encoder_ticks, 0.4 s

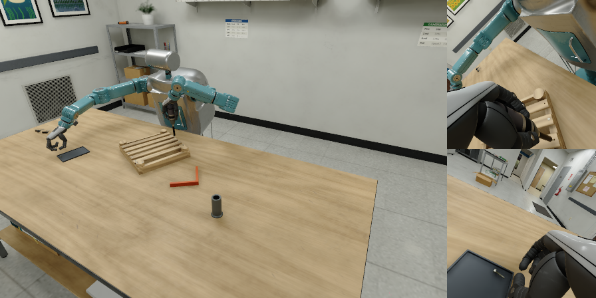R joints 103 32 -86 53 61 -48 56, 816 -293 28, 18 19 -97, 93 -36 10, 1, tips 18 35 106, 19 58 107, 6 44 74. L joints 114 66 -66 119 125 -87 -31, 424 224 182, -2 10 -100, 3 100 9, 25, tips 19 -27 124, 24 -65 124, 6 -68 123. Torso joints 109. Base. Camera 1487 1180 761, -75 -45 -49, -50 87 -2
3225,2413,1070,2646,2743,1498,2681,1,18,35,106,19,58,107,6,44,74,3351,2799,1296,3403,3468,1054,1697,25,19,-27,124,24,-65,124,6,-68,123,109,0,0,2048

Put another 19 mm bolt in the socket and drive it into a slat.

3224,2413,1070,2646,2743,1499,2681,1,18,35,106,19,58,107,6,44,74,3356,2795,1303,3385,3476,1046,1690,10,20,-59,111,22,-53,119,6,-53,117,109,0,0,2048
